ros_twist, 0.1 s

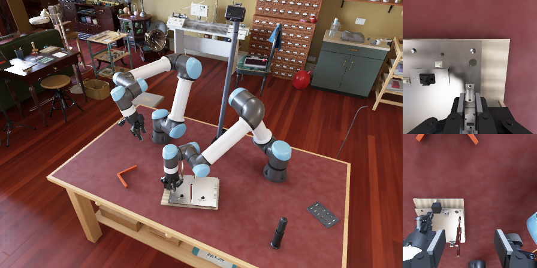R 395 -325 302, -12 32 -94, -94 -34 0, 62. L 492 -81 62, 1 0 -100, 34 -94 0, 11. Camera 1371 488 1252, -72 -33 -61, -42 91 2

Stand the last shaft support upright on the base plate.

right_twist: {linear: {x: 0.000, y: 0.000, z: 0.000}, angular: {x: 0.00, y: 0.00, z: 0.00}}
right_gripper: {position: 0.062}
left_twist: {linear: {x: 0.000, y: 0.000, z: 0.030}, angular: {x: 0.00, y: 0.00, z: 0.00}}
left_gripper: {position: 0.000}
